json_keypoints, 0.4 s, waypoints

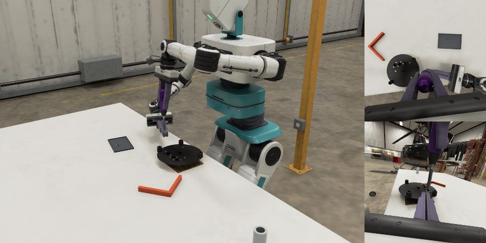R 368 -99 77, 30 95 -14, 95 -30 0, 2. L 380 -88 223, 17 1 -99, 5 -100 0, 33. Base. Camera 1081 1237 751, -48 -79 -38, -85 52 -2
{"right": {"points": [332.2, -212.0, 92.9, 357.2, -95.3, 76.7, 378.1, -101.8, 76.6]}, "left": {"points": [359.0, -88.6, 341.0, 381.0, -114.4, 222.8, 378.4, -61.3, 222.7]}, "base": [0.0, 0.0, 0.000]}

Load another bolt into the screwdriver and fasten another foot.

{"right": {"points": [332.1, -212.0, 92.9, 357.8, -95.5, 76.7, 377.3, -101.6, 76.7]}, "left": {"points": [352.9, -87.6, 336.1, 375.3, -108.8, 218.2, 373.2, -65.7, 217.9]}}
